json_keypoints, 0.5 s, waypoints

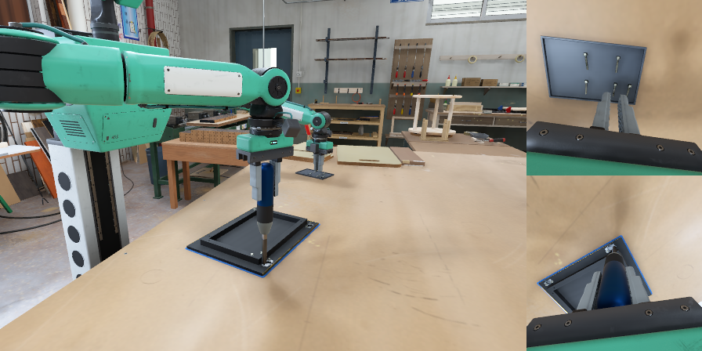R 644 -135 180, 0 0 -100, -42 -91 0, 35. L 537 619 42, 0 0 -100, 94 -35 0, 12. Base. Camera 913 -687 391, -43 86 -28, 90 44 0
{"right": {"points": [644.8, -135.1, 299.7, 655.9, -110.7, 179.6, 633.0, -160.2, 179.8]}, "left": {"points": [536.8, 618.4, 162.0, 551.9, 613.0, 41.9, 521.6, 624.2, 42.0]}, "base": [0.0, 0.0, 0.000]}

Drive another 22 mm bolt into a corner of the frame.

{"right": {"points": [644.2, -135.6, 300.9, 648.1, -126.6, 180.9, 639.6, -145.0, 180.9]}, "left": {"points": [536.9, 618.7, 140.1, 551.9, 613.3, 20.1, 521.5, 624.3, 20.2]}}
